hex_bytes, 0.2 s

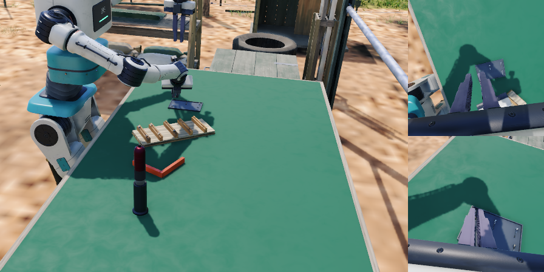R -85 787 1860, -7 70 71, 99 -1 11, 6. L -82 552 1941, 0 100 0, 98 0 -22, 18. Base. Camera 1598, 3 47 88, 100 -6 0

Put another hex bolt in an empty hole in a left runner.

7B881F6B186F66476EFFF800800800800800800DBF800800800
